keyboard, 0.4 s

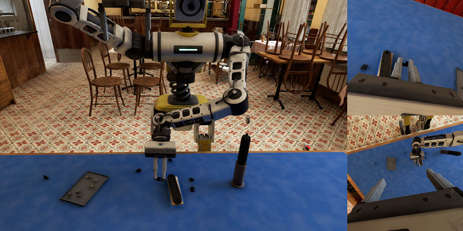R -135 72 672, 0 100 0, 100 0 4, 110. L -40 515 577, 0 57 -82, -100 -3 -2, 16. Base. Camera 588, 1 44 90, 100 -2 0

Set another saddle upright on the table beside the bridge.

L> a11 f42 s3 k2 q1 l1 x6
